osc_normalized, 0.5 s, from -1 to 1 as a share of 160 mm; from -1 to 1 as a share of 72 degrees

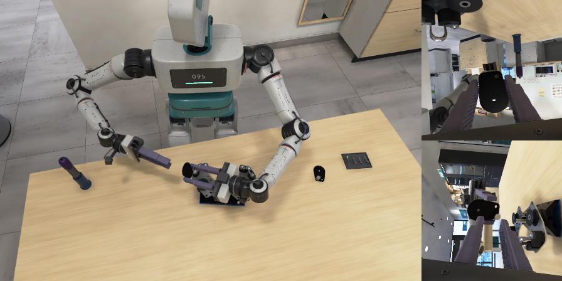R 399 -130 205, 43 90 -9, -12 -4 -99, 28. L 443 -42 203, -41 -88 -26, 91 -40 -7, 46. Base. Camera 892 23 1114, -54 1 -84, 4 100 -1

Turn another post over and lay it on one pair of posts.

[-0.192, -0.330, -0.095, -0.316, 0.155, 0.004, 0.57, -0.026, 0.147, -0.190, 0.374, -0.103, 0.042, 0.44, 0.000, 0.000, 0.000]
